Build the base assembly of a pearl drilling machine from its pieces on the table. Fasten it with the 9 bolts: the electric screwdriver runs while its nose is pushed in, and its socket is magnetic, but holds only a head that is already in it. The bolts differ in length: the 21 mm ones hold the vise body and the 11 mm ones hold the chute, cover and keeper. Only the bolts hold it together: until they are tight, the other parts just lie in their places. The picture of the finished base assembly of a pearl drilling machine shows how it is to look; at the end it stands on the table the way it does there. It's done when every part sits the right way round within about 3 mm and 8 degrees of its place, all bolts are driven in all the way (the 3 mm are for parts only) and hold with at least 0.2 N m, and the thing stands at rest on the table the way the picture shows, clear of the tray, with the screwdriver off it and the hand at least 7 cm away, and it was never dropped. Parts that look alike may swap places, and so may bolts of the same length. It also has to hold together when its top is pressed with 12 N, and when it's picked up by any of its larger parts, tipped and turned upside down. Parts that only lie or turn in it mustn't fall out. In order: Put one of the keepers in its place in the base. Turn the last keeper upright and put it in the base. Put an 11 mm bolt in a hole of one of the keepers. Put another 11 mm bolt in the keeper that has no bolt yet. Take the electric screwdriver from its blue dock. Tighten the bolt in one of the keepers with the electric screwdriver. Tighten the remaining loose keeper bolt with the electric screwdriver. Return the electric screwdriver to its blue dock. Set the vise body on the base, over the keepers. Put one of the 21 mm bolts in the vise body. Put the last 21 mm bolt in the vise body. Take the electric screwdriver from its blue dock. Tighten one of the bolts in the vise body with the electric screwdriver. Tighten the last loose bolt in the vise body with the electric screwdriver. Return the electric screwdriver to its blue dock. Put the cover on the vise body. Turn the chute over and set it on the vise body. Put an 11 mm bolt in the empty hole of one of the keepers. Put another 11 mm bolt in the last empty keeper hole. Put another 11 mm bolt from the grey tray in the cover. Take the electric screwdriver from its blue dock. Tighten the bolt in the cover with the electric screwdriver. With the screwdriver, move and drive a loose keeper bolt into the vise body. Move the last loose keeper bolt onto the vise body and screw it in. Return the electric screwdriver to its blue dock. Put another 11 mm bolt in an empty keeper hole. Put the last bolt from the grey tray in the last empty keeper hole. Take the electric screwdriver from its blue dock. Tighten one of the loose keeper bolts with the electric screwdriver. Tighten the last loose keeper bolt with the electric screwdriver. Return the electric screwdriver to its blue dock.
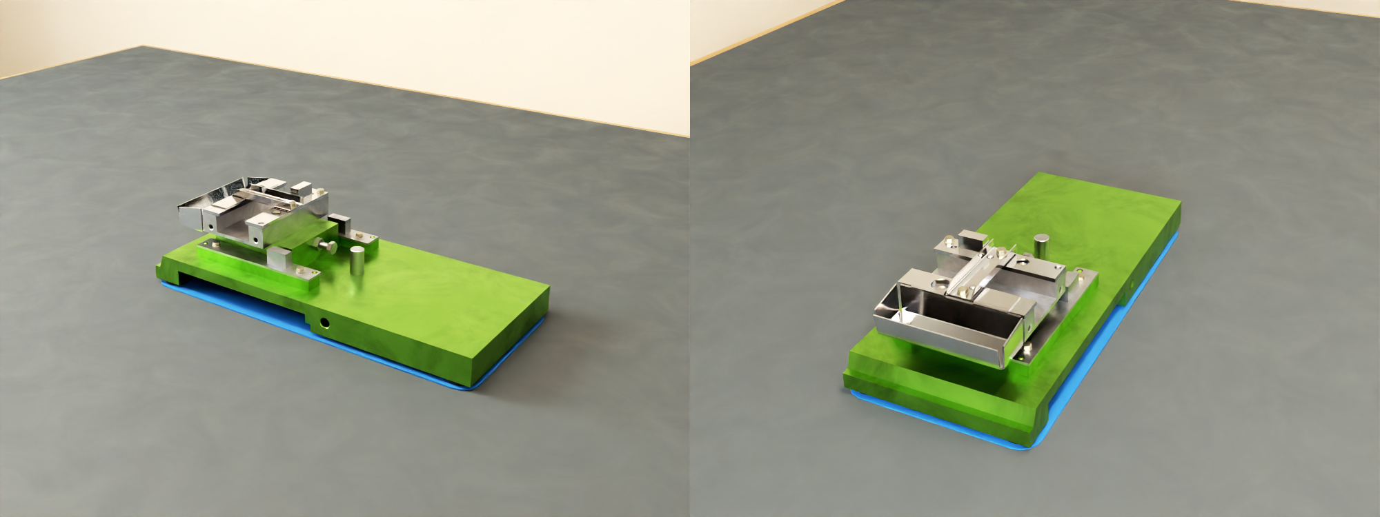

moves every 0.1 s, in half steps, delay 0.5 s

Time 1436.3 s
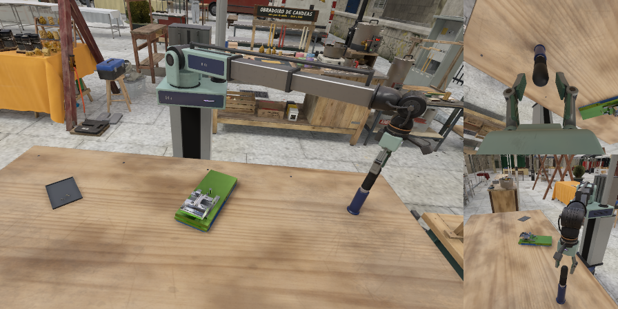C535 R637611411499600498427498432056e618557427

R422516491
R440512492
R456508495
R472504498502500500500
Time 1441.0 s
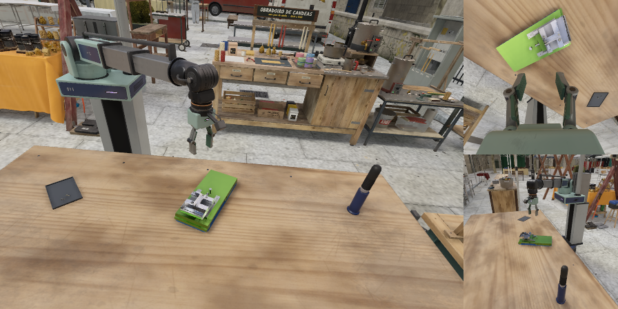C535 R483606413500600499427499431056e465552430

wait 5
R494502500
R482508499502504502500
R464514496504508502500
R444524493506512504500
R422532489508518506460
R401540488511524511460
R385544487515532513460
R371548486519538513479
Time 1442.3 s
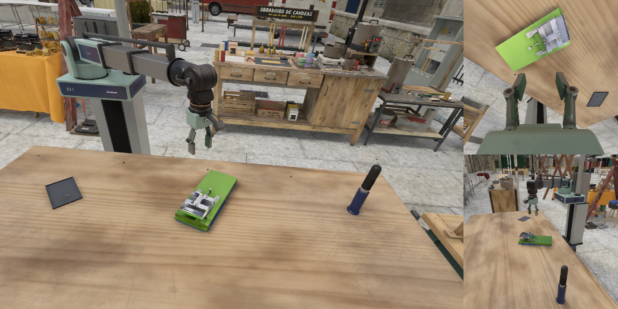C535 R482607413500600500427499432056e464553430

R364550488523542513500
R362550488525546514500
R365550486529550514500
R369552486531552512500
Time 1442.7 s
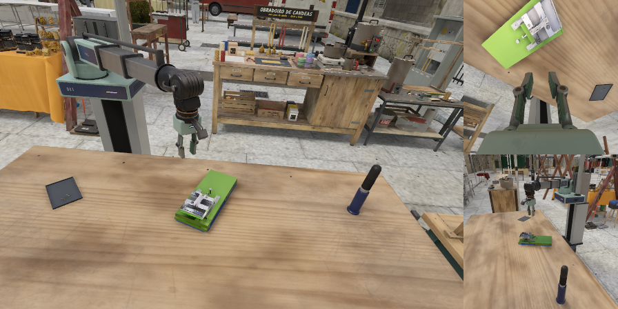C535 R469612411496600505420499440017e456557427

R371554484533554510500
R373552484534556506500
R373552484536558504500
R371550484536558502500
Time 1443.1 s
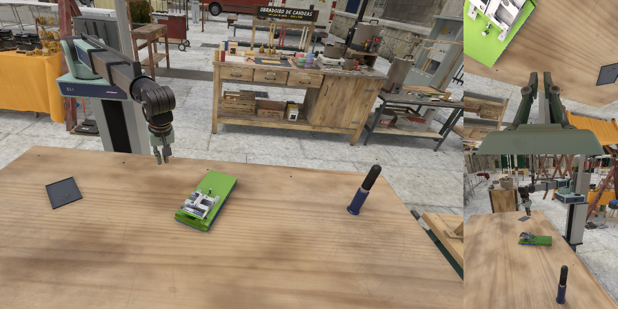C535 R448620409492598518408500460011e440564419

R371552484536558500500
R371552486536560496500
R373554486537560492500
R374554489535558490500
